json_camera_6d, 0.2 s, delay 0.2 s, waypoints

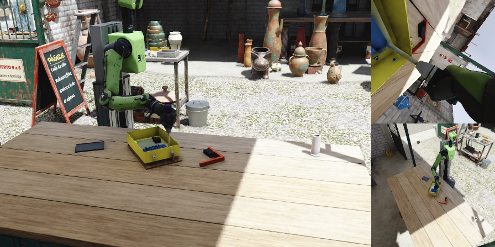R -83 4 1735, 0 48 -88, 100 7 4, 0, tips 36 63 103, 20 35 71, 5 34 71, -9 30 66. Base. Camera 1590, -3 -93 -37
{"arm": {"position": [-0.083, 0.004, 1.735], "rotation": [-0.086, 0.874, 0.478, 0.996, 0.075, 0.043], "gripper": 0.000, "thumb": [0.036, 0.063, 0.103], "index": [0.020, 0.035, 0.071], "middle": [0.005, 0.034, 0.071], "ring": [-0.009, 0.030, 0.066]}, "base": [0.000, 0.000, 0.000]}

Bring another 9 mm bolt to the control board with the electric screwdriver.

{"arm": {"position": [-0.084, 0.006, 1.734], "rotation": [-0.097, 0.875, 0.474, 0.995, 0.086, 0.045], "gripper": 0.000, "thumb": [0.034, 0.066, 0.102], "index": [0.022, 0.045, 0.056], "middle": [0.006, 0.043, 0.059], "ring": [-0.009, 0.041, 0.053]}, "base": [0.000, 0.000, -0.001]}
